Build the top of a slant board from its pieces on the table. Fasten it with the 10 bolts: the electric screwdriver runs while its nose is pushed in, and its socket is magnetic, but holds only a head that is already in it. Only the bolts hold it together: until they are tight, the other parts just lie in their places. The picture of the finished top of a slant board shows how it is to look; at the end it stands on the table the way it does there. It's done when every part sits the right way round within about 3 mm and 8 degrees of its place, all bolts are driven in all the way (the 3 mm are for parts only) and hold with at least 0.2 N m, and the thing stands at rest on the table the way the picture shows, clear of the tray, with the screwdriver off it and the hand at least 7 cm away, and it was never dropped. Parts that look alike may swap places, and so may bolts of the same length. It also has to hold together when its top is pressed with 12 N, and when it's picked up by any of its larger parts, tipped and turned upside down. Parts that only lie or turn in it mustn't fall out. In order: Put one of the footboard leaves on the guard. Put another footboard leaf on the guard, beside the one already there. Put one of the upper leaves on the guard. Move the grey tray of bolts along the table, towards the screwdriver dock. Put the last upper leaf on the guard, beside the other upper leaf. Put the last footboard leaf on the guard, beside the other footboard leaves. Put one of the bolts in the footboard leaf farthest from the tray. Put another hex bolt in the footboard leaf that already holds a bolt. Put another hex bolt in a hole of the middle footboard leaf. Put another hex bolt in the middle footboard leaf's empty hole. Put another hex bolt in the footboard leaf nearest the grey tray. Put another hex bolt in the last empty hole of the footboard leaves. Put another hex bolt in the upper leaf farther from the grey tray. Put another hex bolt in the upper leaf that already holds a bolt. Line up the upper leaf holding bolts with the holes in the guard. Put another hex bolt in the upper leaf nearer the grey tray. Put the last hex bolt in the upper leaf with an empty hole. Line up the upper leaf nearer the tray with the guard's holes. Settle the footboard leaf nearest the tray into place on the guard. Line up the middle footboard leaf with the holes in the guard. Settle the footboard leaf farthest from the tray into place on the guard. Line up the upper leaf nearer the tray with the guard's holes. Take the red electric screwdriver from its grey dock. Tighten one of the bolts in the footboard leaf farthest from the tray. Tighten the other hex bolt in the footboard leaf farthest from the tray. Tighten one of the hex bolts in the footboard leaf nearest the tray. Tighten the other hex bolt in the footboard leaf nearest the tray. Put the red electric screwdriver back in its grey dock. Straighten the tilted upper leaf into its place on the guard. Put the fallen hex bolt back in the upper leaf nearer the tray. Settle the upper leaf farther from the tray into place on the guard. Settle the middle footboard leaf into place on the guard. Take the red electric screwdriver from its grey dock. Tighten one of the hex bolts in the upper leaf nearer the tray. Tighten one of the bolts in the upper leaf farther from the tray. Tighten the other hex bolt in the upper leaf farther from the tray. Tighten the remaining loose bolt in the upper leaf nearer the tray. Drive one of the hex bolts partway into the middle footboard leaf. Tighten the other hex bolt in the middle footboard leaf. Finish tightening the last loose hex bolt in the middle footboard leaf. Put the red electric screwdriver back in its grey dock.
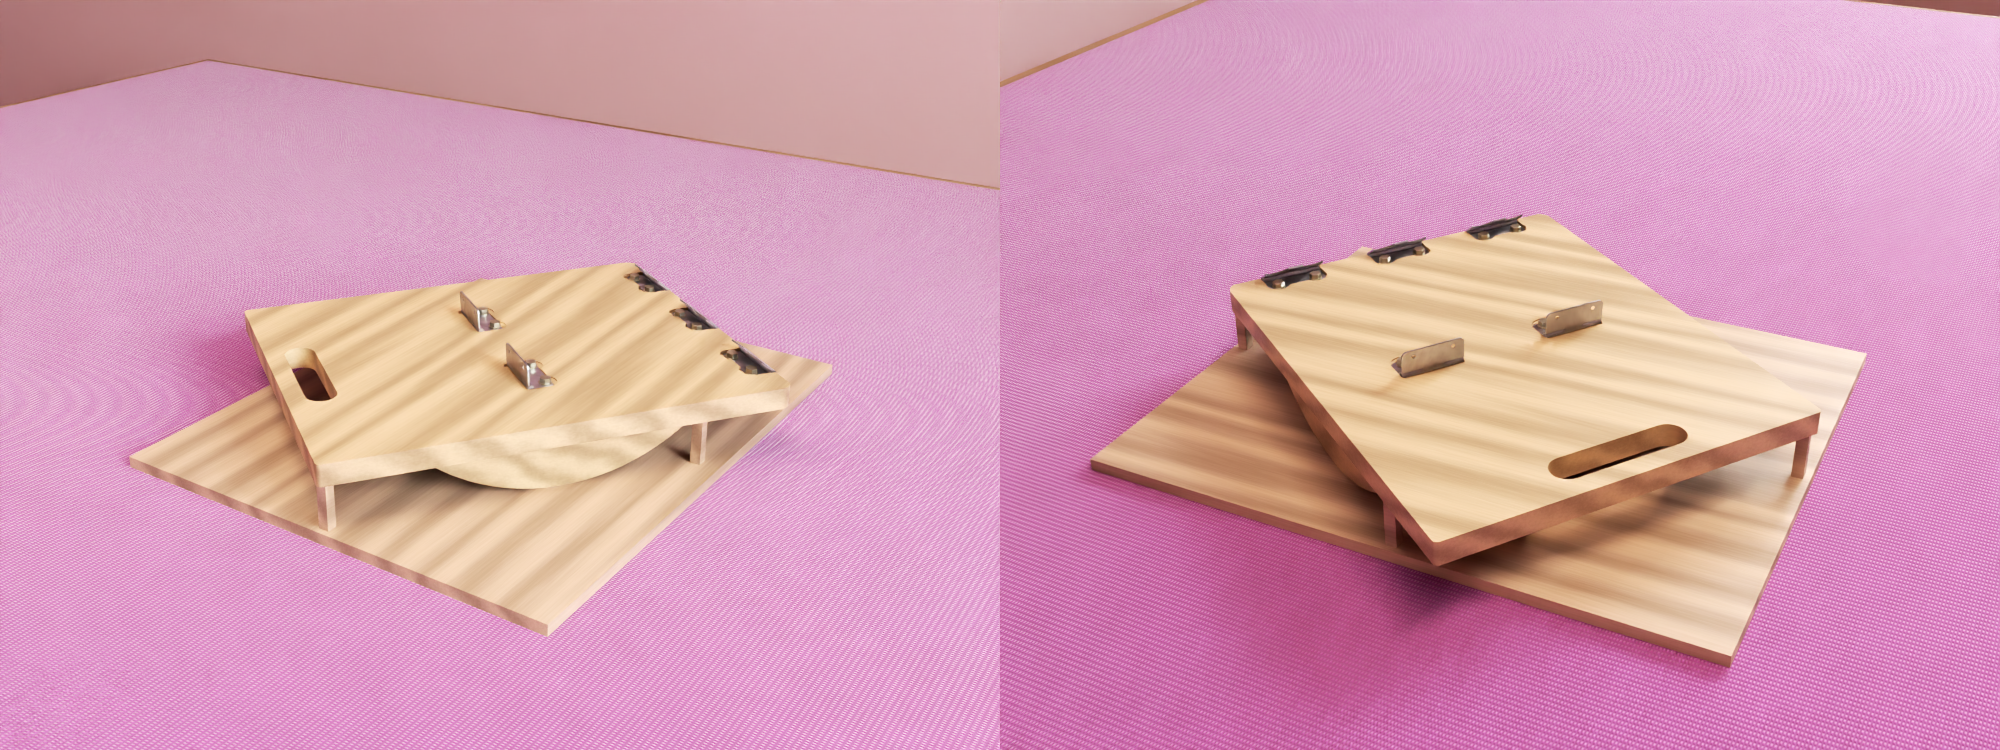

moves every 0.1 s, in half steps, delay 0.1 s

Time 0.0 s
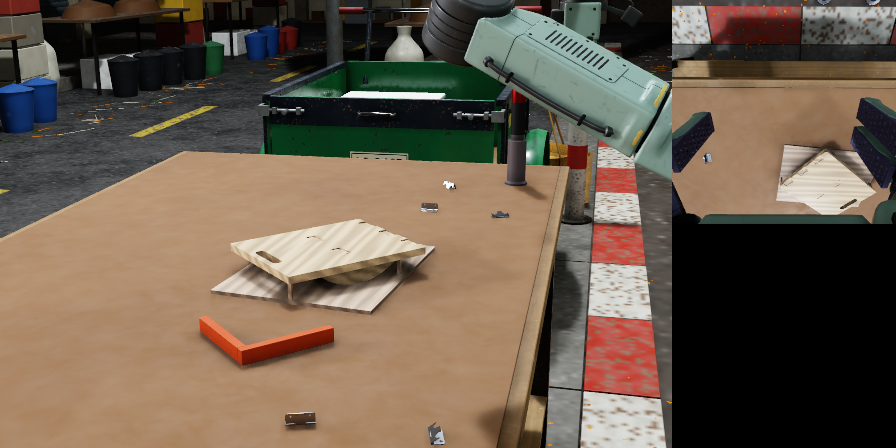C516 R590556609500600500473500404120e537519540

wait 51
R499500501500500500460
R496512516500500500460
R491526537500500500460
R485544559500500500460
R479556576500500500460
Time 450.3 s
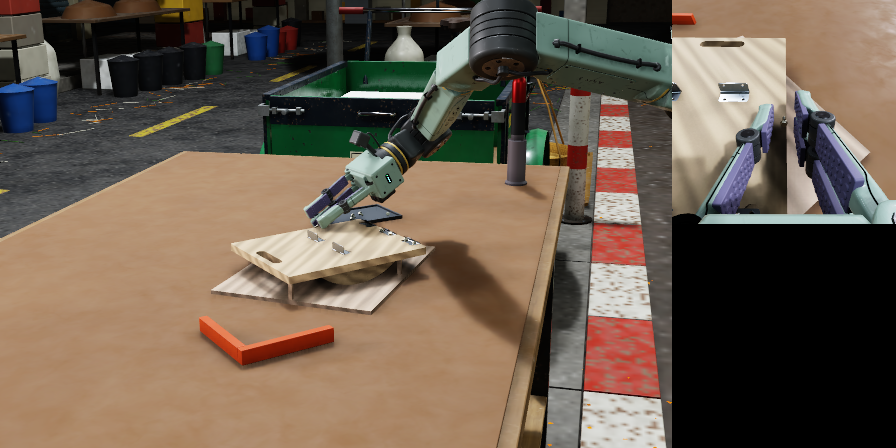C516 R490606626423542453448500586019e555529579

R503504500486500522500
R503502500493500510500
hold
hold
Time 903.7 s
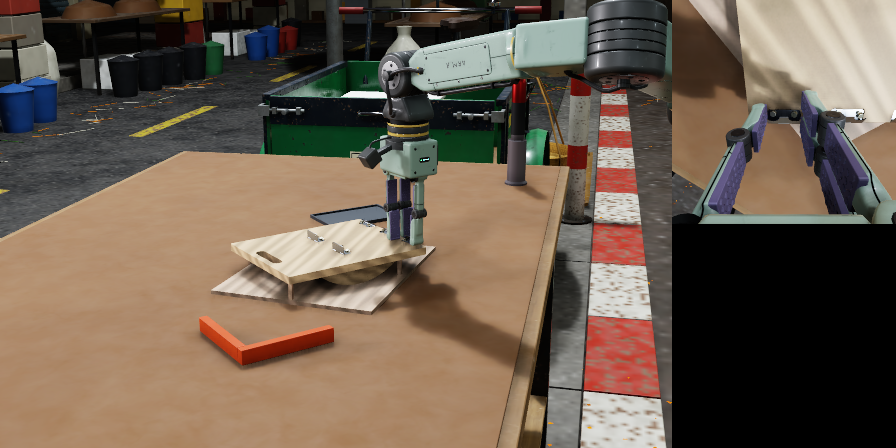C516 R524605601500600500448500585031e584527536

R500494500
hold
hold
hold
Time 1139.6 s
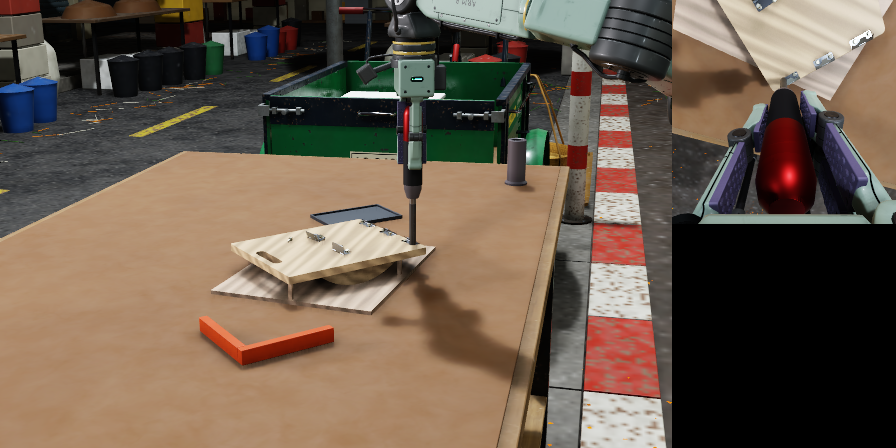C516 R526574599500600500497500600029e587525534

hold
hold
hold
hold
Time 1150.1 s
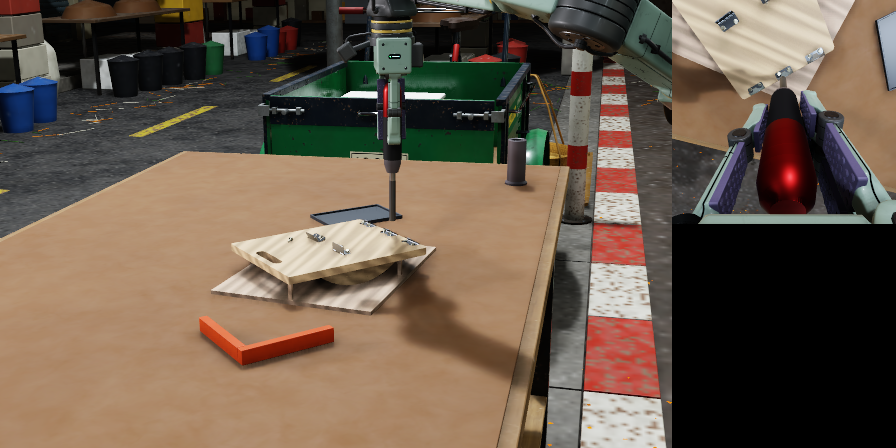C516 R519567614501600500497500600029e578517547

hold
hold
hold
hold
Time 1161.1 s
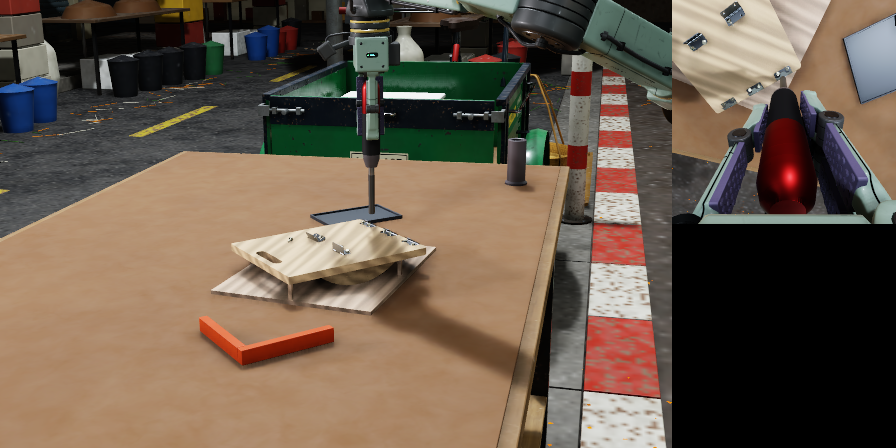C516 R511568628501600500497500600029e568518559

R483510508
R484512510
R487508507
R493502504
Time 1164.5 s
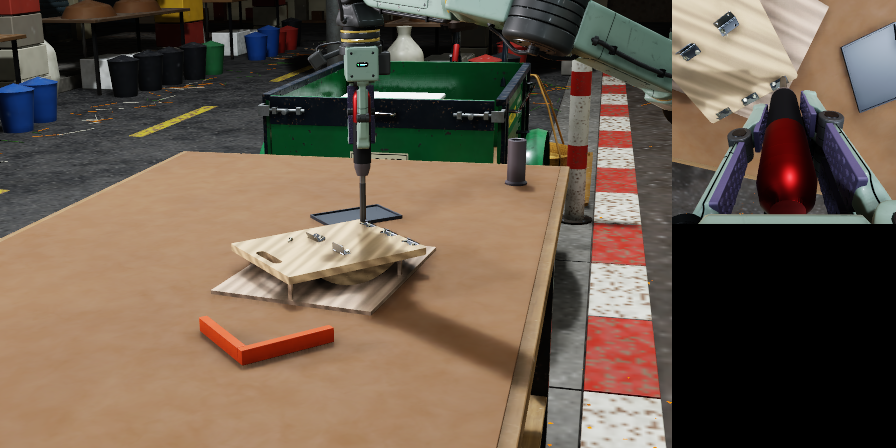C516 R507572629501600500497500600029e566520562

hold
hold
hold
hold
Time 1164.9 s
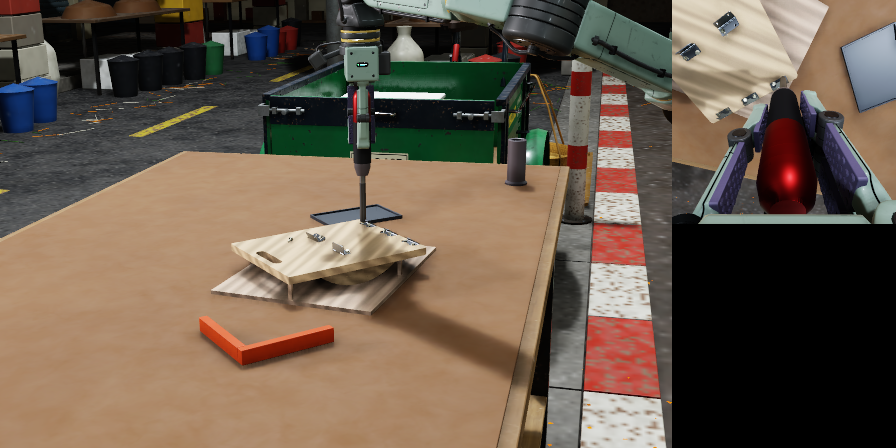C516 R507572629501600500497500600029e566520562

hold
R500502500
R500504500
hold
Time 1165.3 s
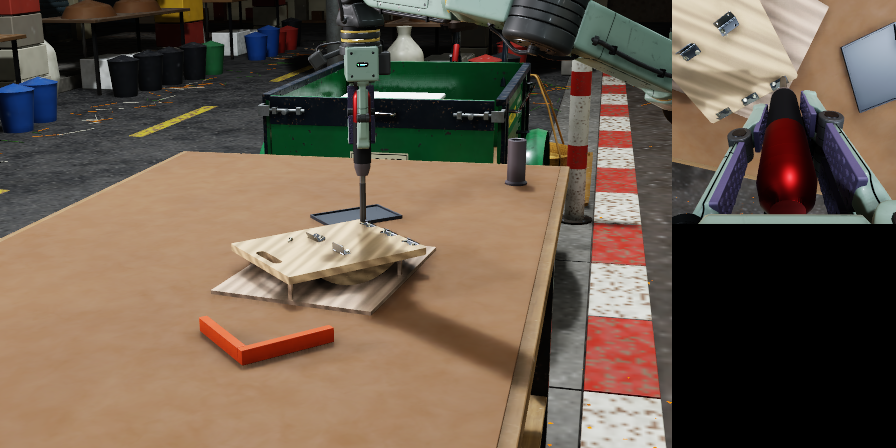C516 R507572629501600500497500600029e566520562

hold
R500506500
R500508500
R500510500
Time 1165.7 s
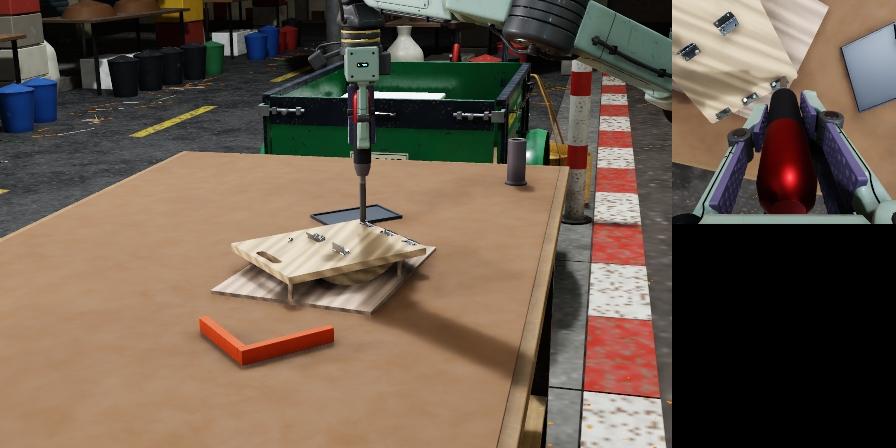C516 R507572629501600500497500600029e566520562

hold
R500508500
hold
hold
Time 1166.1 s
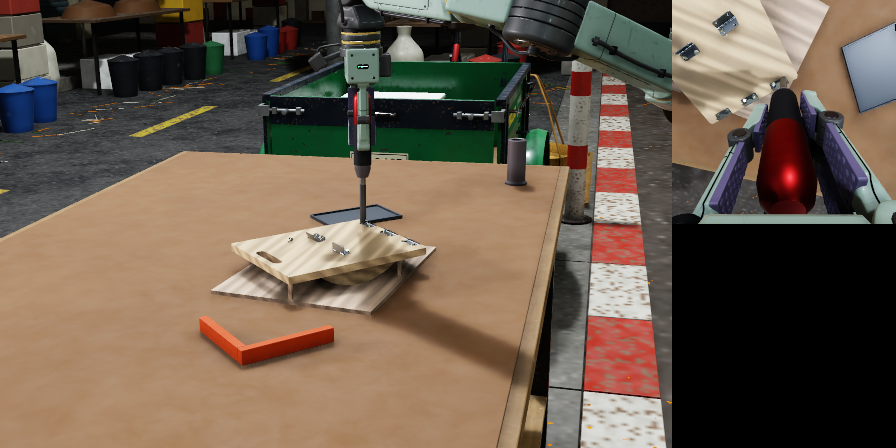C516 R507573629501600500497500600029e566520562

hold
hold
hold
hold
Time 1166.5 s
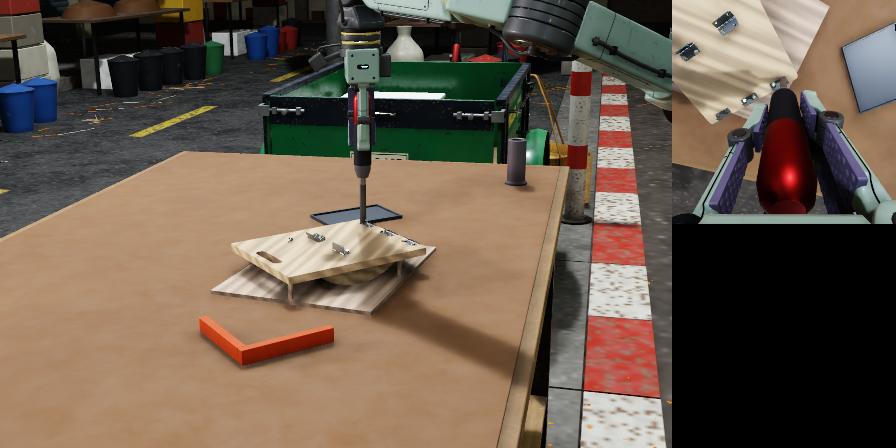C516 R507573629501600500497500600029e566520562

hold
hold
hold
hold
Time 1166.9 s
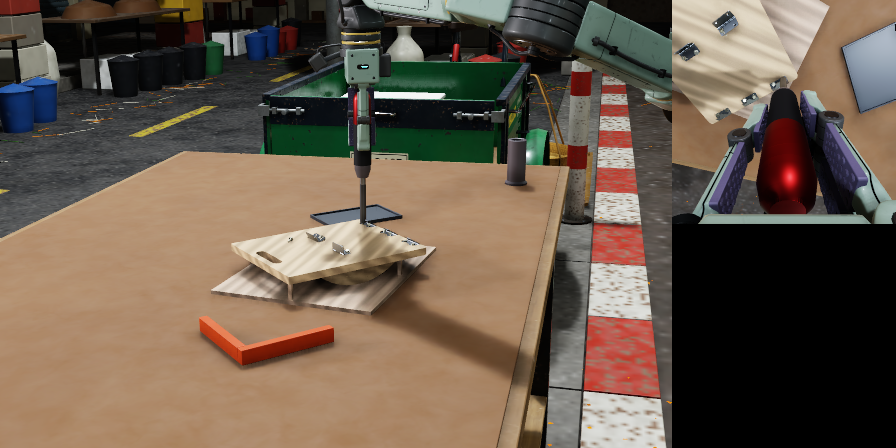C516 R507573629501600500497500600029e566520562

hold
hold
hold
hold
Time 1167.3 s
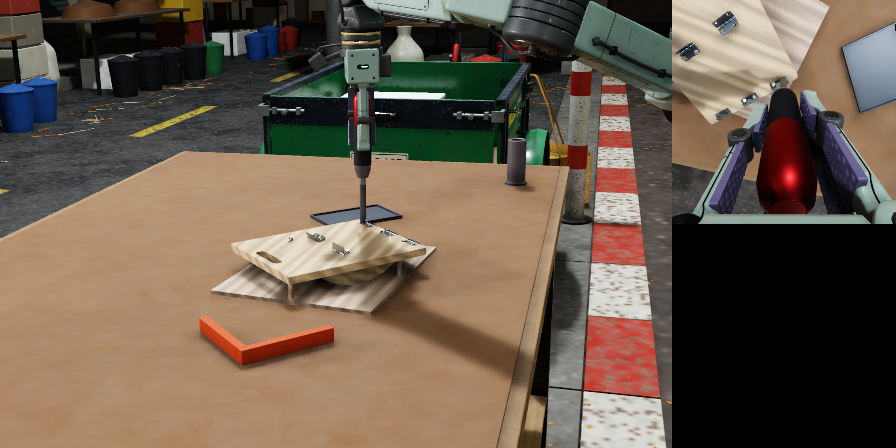C516 R507573629501600500497500600029e566520562

hold
hold
hold
hold
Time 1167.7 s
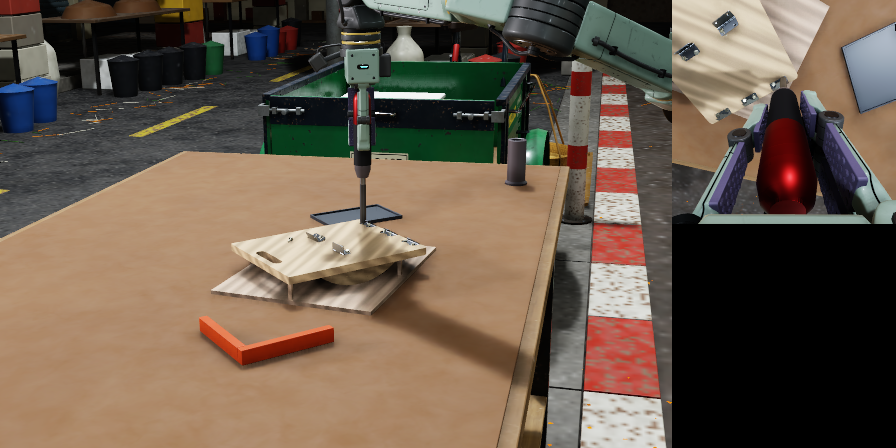C516 R507573629501600500497500600029e566520562

hold
hold
hold
hold
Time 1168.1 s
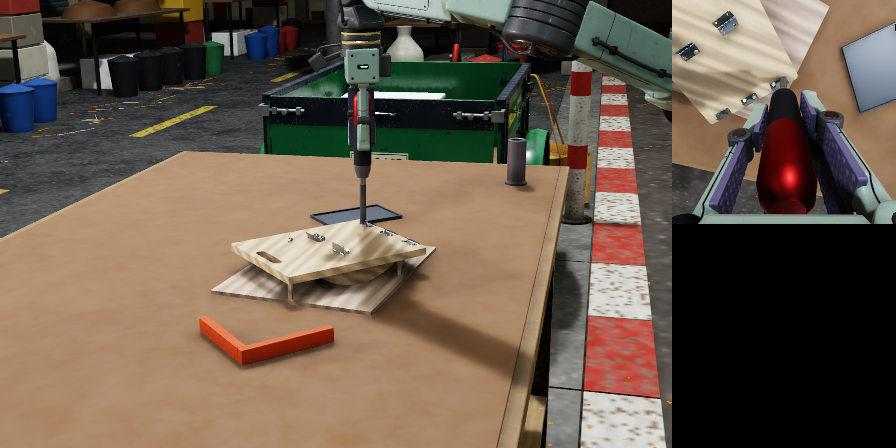C516 R507573629501600500497500600029e566520562

hold
hold
hold
hold
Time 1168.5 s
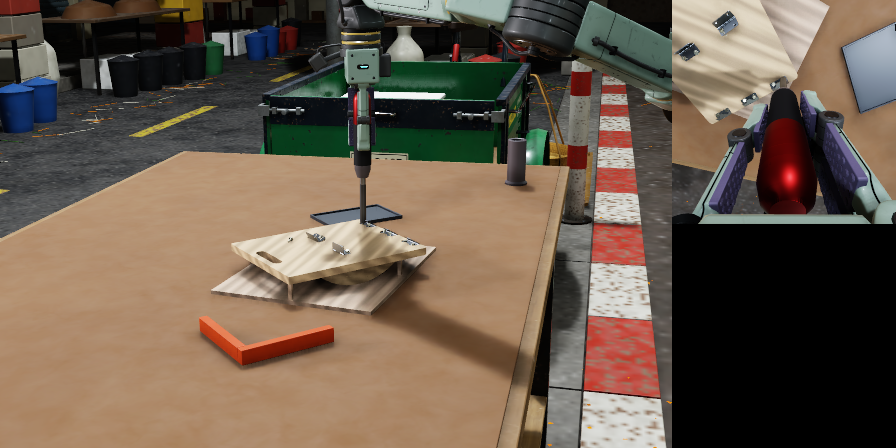C516 R507573629501600500497500600029e566520562

hold
hold
hold
hold
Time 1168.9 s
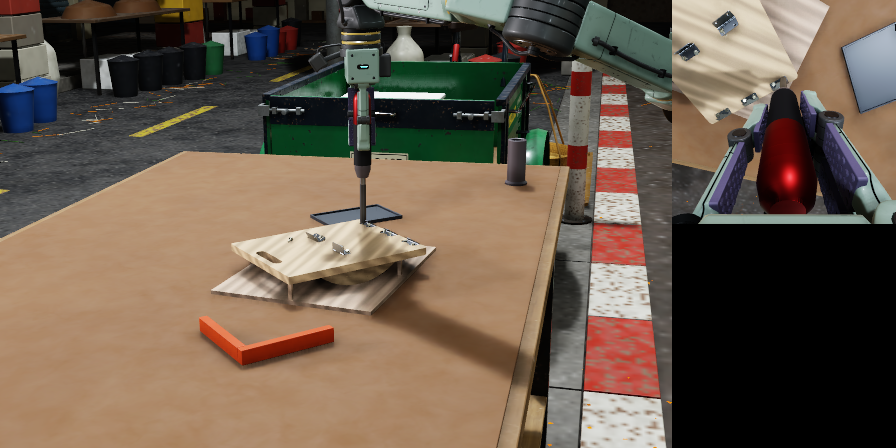C516 R507573629501600500497500600029e566520562

hold
hold
hold
hold
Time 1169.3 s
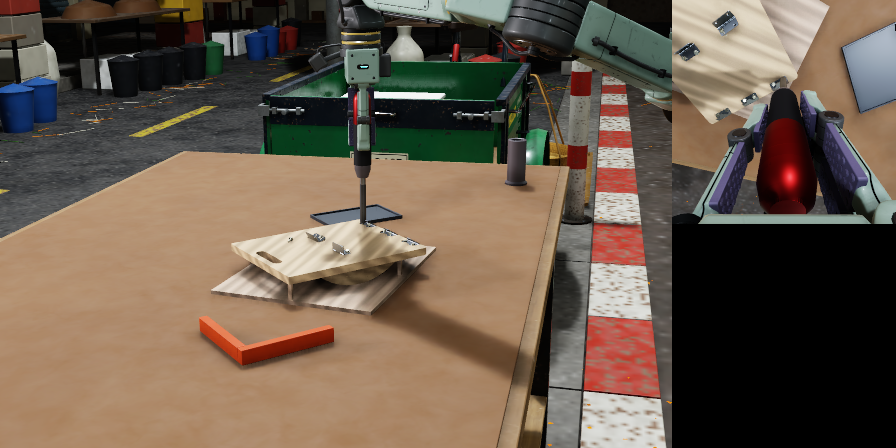C516 R507573629501600500497500600029e566520562

hold
hold
hold
hold
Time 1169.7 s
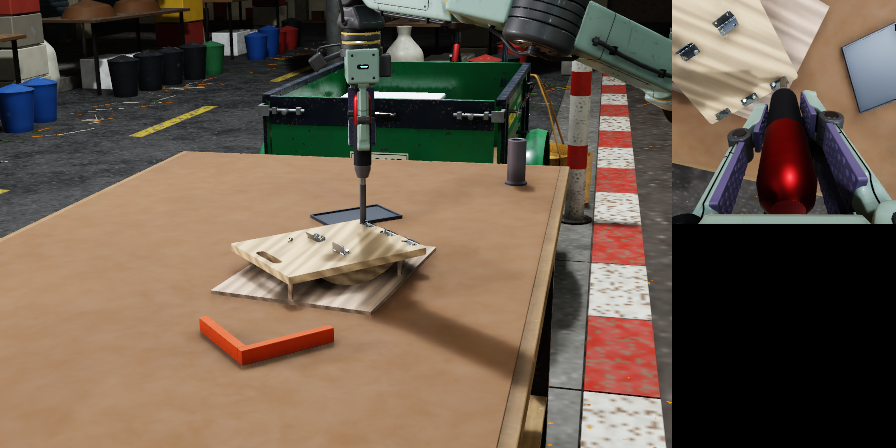C516 R507573629501600500497500600029e566520562

hold
hold
hold
hold
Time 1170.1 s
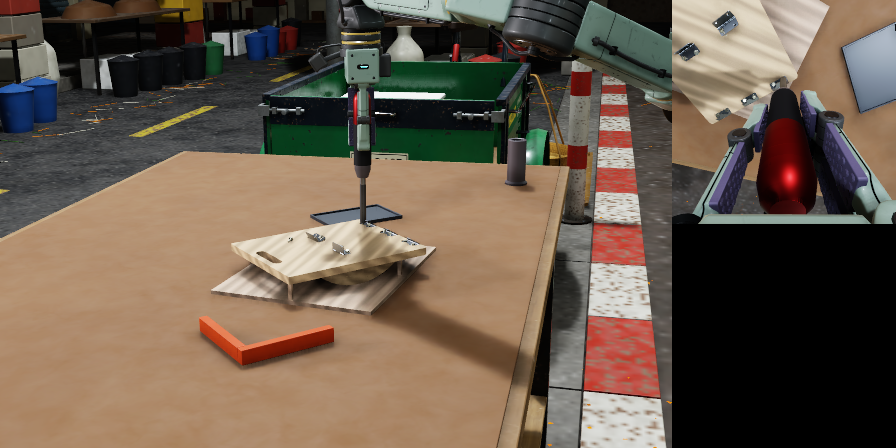C516 R507573629501600500497500600029e566520562

hold
hold
hold
hold
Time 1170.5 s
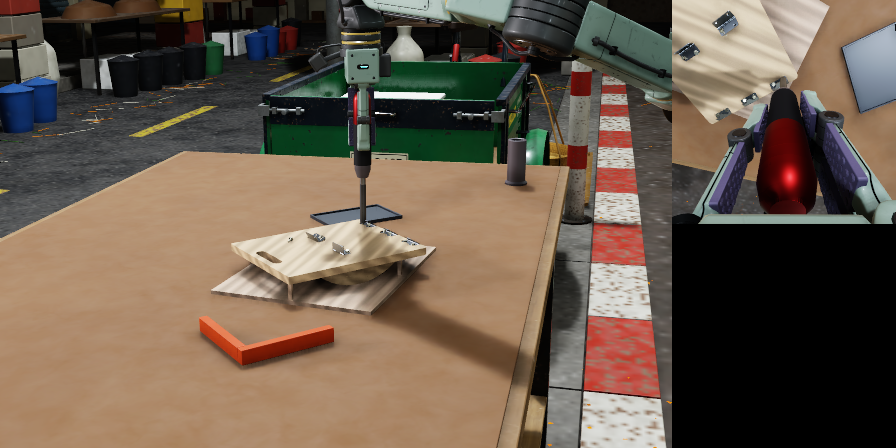C516 R507573629501600500497500600029e566520562

hold
hold
hold
hold
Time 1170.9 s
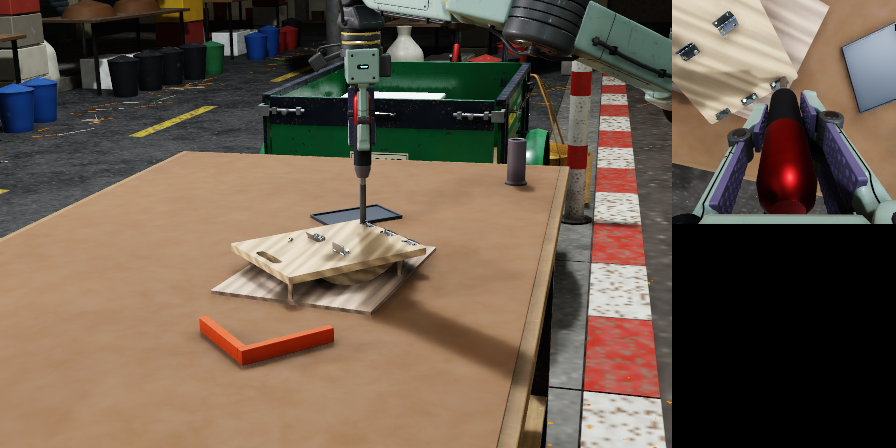C516 R507573629501600500497500600029e566520562

hold
hold
hold
hold
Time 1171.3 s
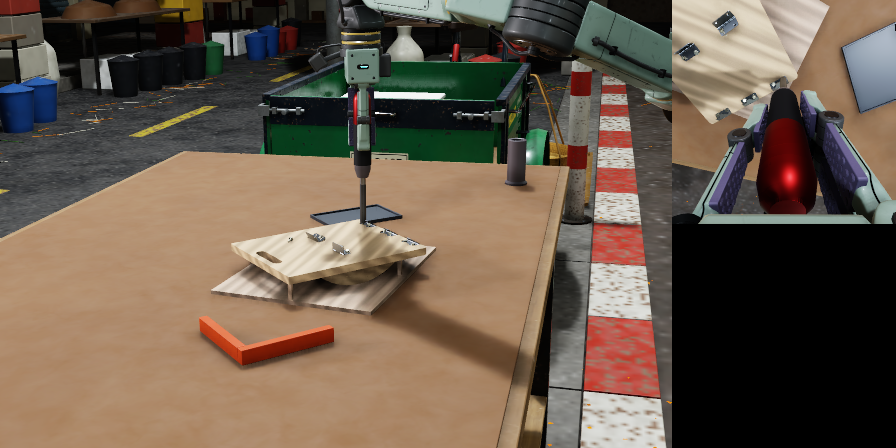C516 R507573629501600500497500600029e566520562

hold
hold
hold
hold
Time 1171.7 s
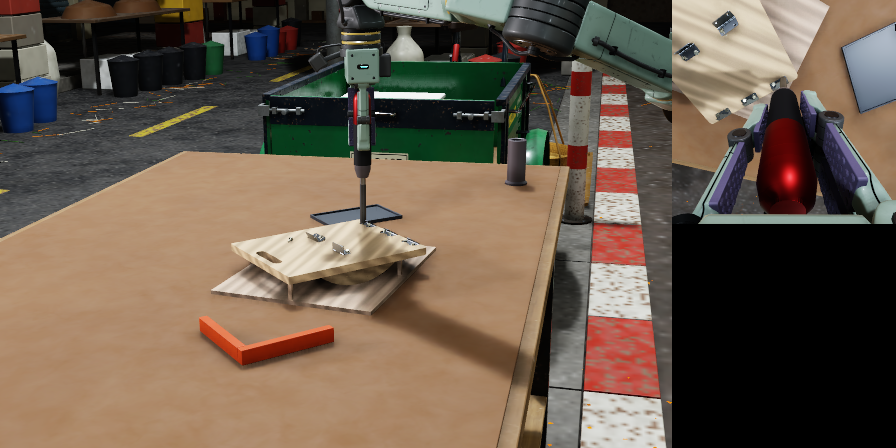C516 R507573629501600500497500600029e566520562

hold
hold
hold
hold
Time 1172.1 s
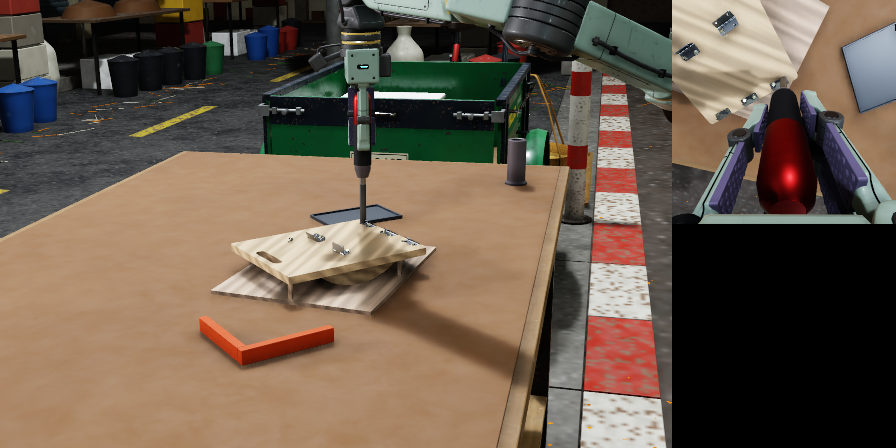C516 R507573629501600500497500600029e566520562

hold
hold
hold
hold
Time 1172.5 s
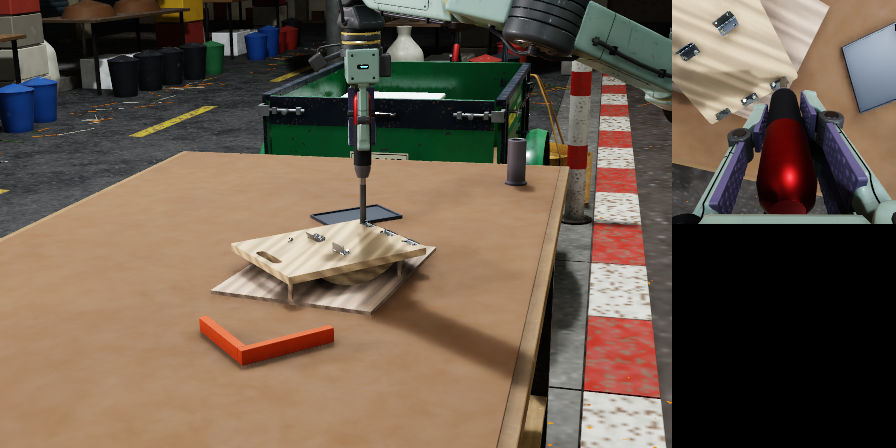C516 R507573629501600500497500600029e566520562

R500508500
R500510500501500499500
R500510500
R500510500
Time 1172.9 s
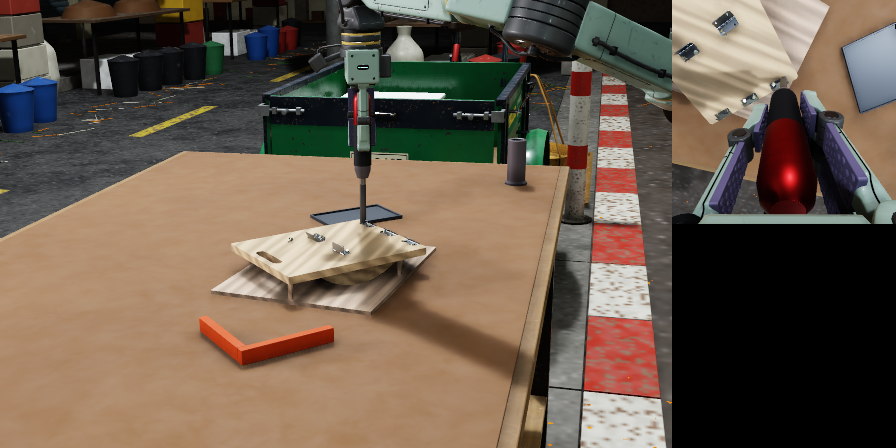C516 R507573629501600500497500600029e566520562

R500510500501500499500
R500512500
hold
R501512499
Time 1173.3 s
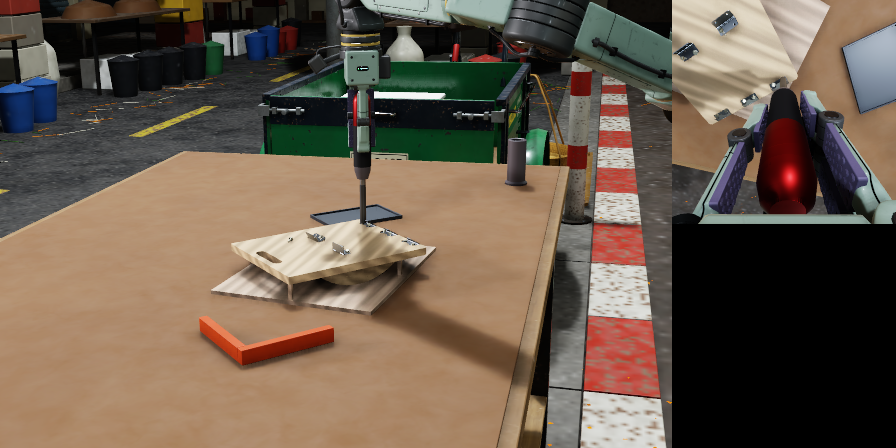C516 R507574629501600500496500600029e566521562

R503512500
R501512501
hold
R500512500
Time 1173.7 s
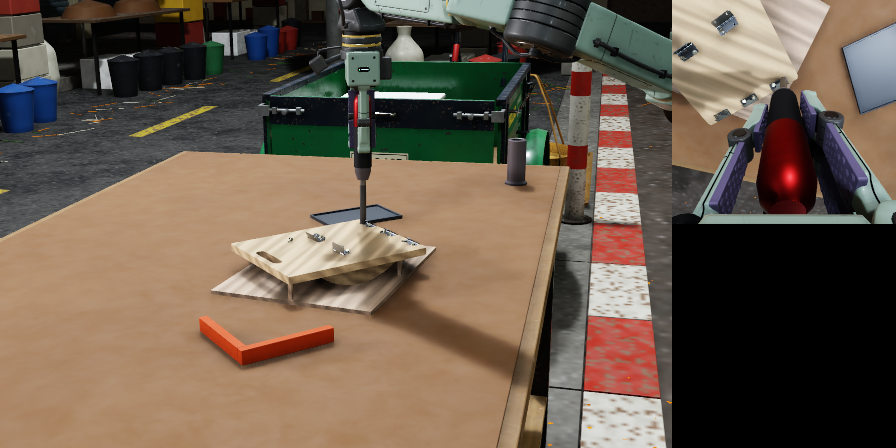C516 R507574629500600500496500600029e566521561

R500512500
hold
R501512501
R501512501
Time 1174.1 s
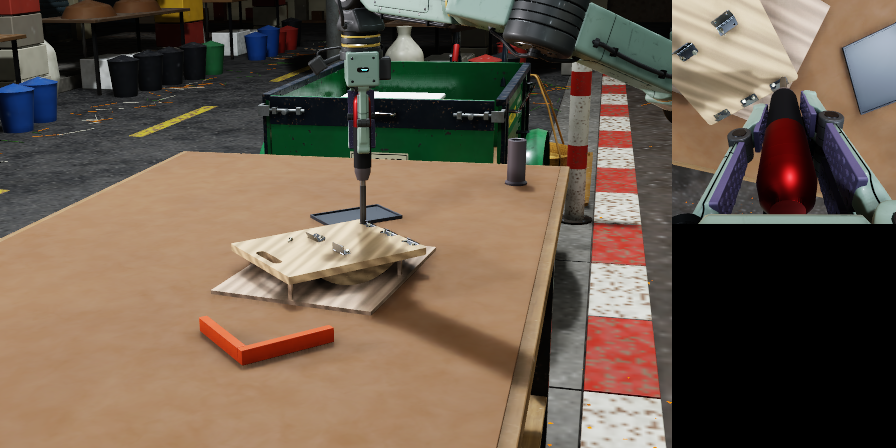C516 R507574629501600500496500600029e566521561

hold
hold
hold
hold
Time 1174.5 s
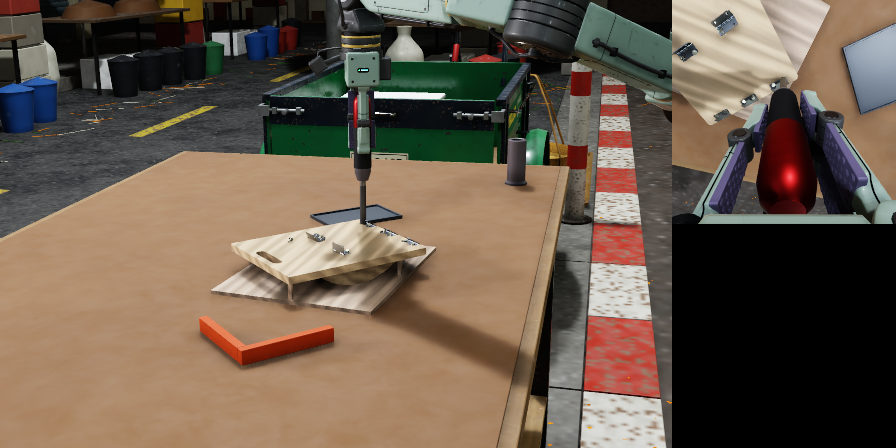C516 R507574629501600500496500600029e566521561

hold
hold
hold
hold
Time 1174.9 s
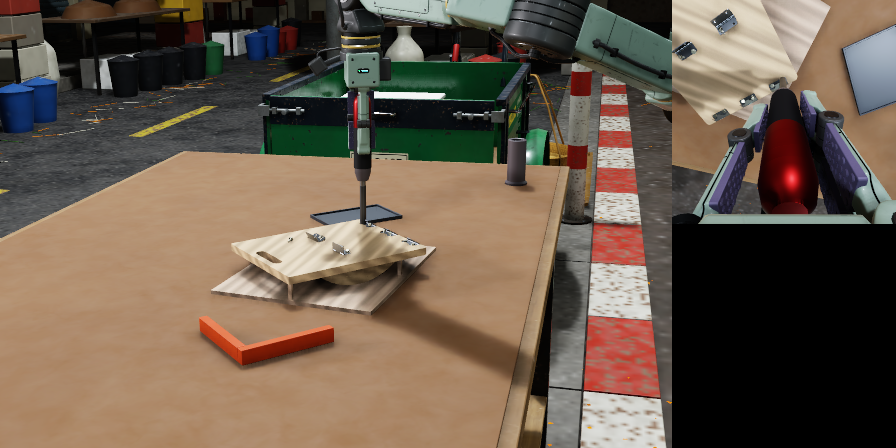C516 R507574629501600501495499600029e566521561

hold
hold
hold
hold
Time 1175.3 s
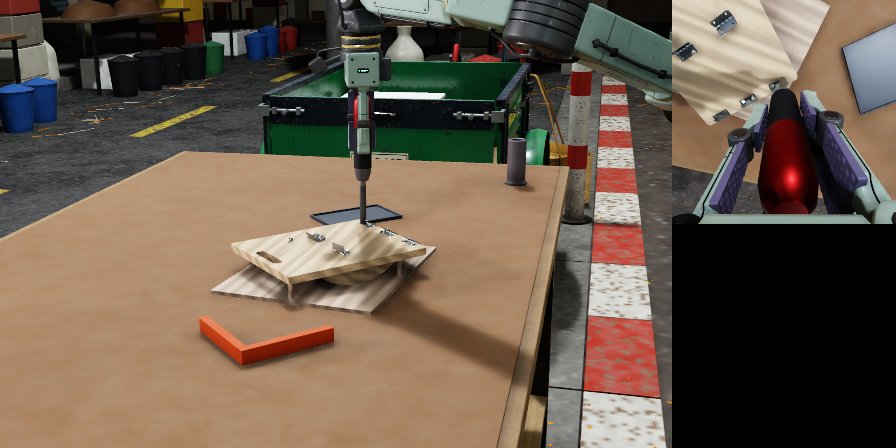C516 R507574629501600501496499600029e566521561

hold
hold
hold
hold
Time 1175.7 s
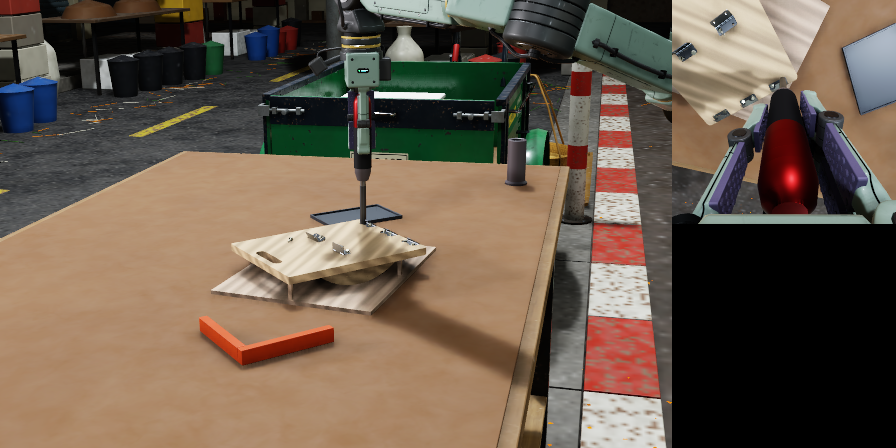C516 R507574629501600501496499600029e566521561

R500506500
R500500500
R500500500
hold
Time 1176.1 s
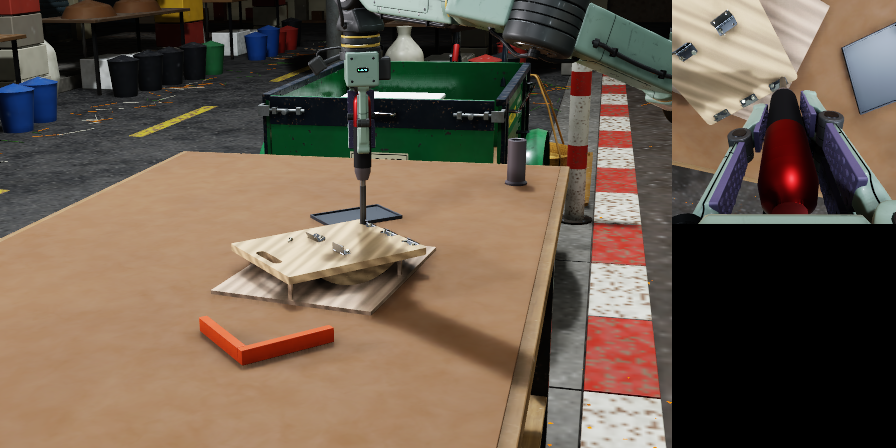C516 R507574629501600501496499600029e566521561

hold
hold
hold
hold
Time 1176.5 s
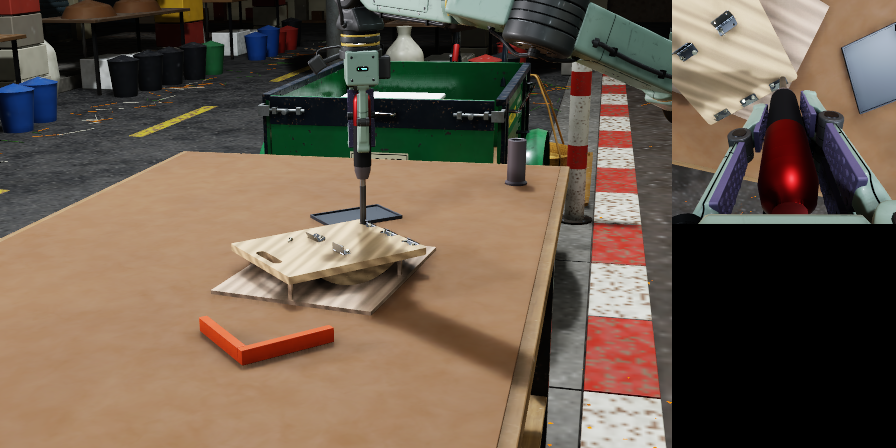C516 R507574629501600501496499600029e566521561

hold
hold
hold
hold
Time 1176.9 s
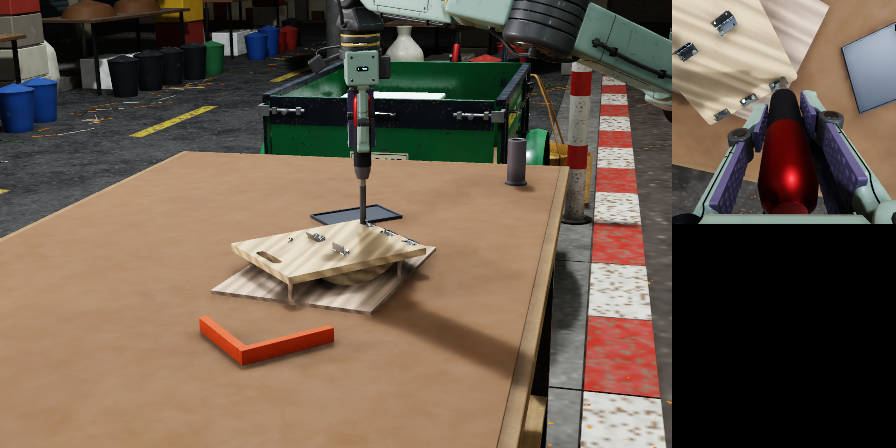C516 R507574629501600501497499600029e566521561

hold
hold
hold
hold
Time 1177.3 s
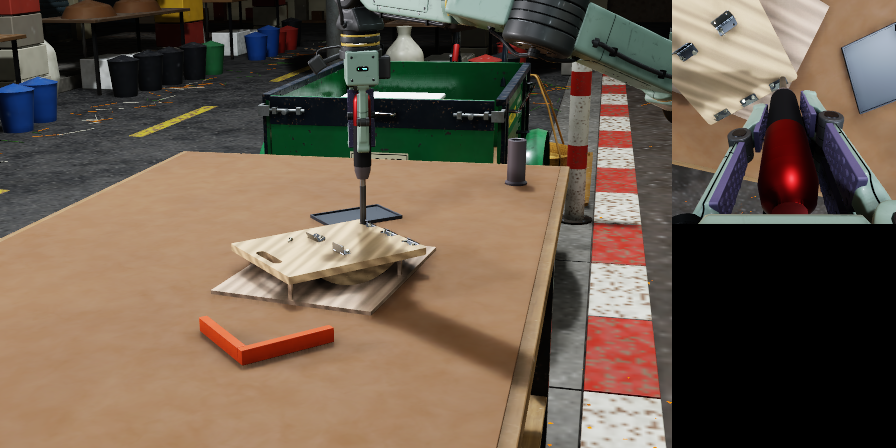C516 R507574629501600501497499600029e566521561

hold
hold
hold
hold
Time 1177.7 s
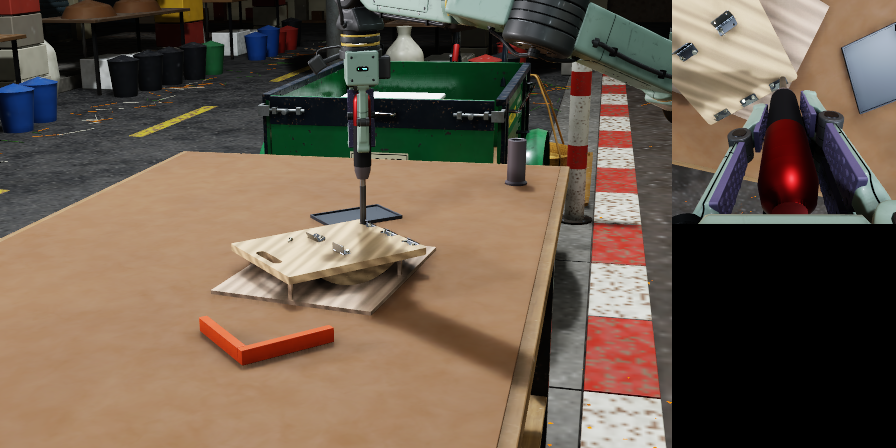C516 R507574629501600501497499600029e566521561

hold
hold
hold
hold
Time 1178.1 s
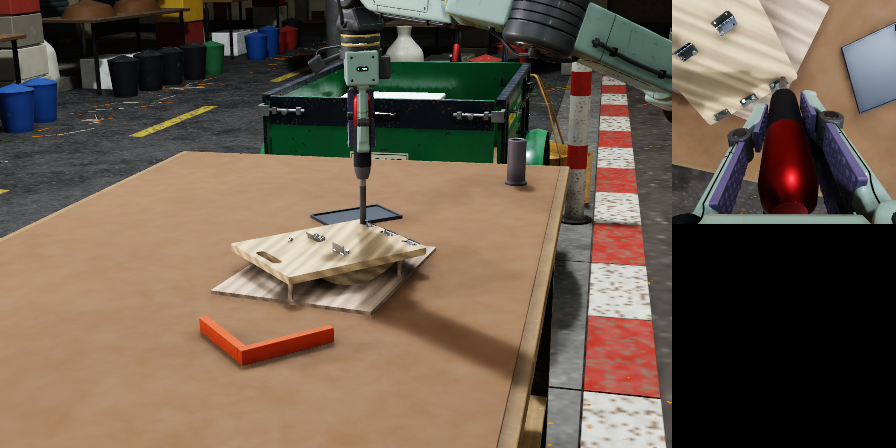C516 R507574629501600501497499600029e566521561

hold
hold
hold
hold
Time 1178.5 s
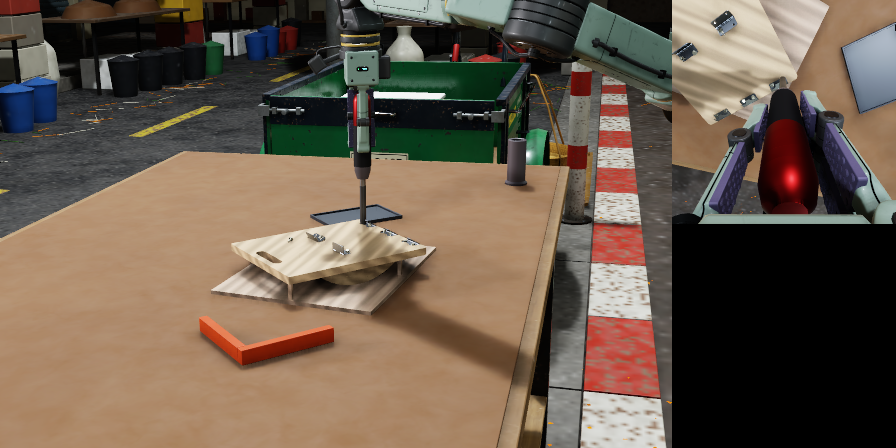C516 R507574629501600501497499600029e566521561

hold
hold
hold
hold
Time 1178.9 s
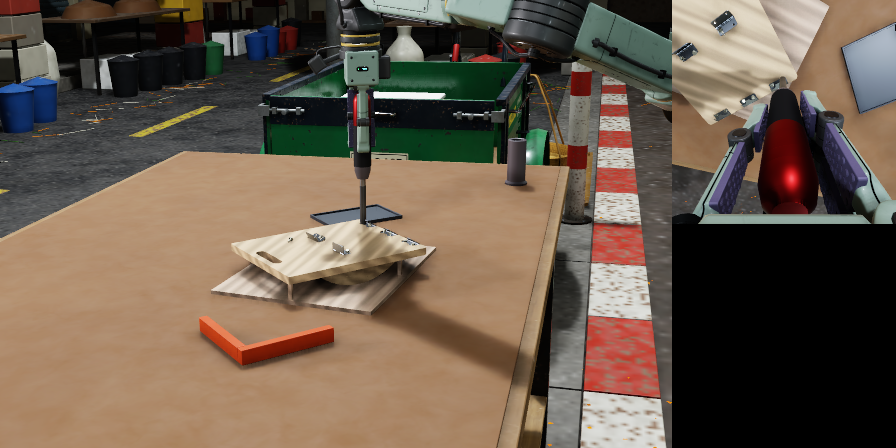C516 R507574629501600501497499600029e566521561

hold
hold
hold
hold
